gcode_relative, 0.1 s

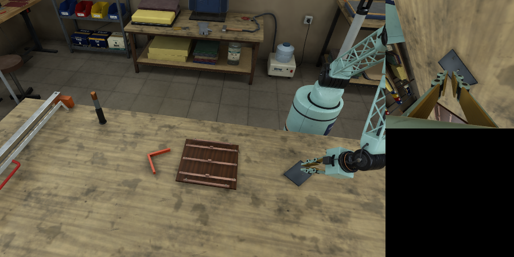R 201 -540 64, -57 14 -81, 45 -77 -45, 14. Base. Camera 350 -1506 1120, -50 50 -70, 71 70 0

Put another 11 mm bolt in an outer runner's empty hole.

G91 G1 X0.6 Y0.8 Z0.3 A3.1 B0.1 C2.7 S14.0
